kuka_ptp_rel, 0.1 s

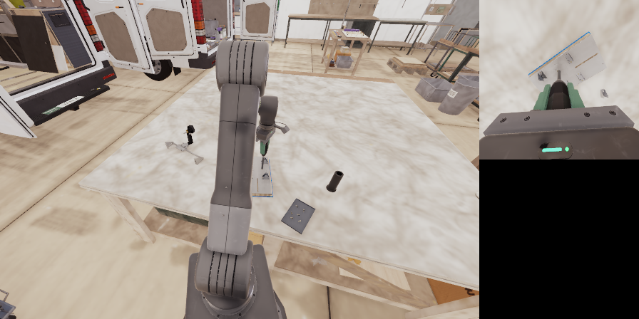R joints 16 43 76 -1 61 -67, 567 -219 175, -1 -1 -100, -78 63 0, 32. Torso joints 449. Base. Camera -86 -12 736, 72 -10 -68, -13 -99 0

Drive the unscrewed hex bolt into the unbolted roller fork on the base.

PTP_REL {A1 0.04, A2 0.09, A3 -0.22, A4 0.15, A5 0.23, A6 12.00}
GRIP(0.0)
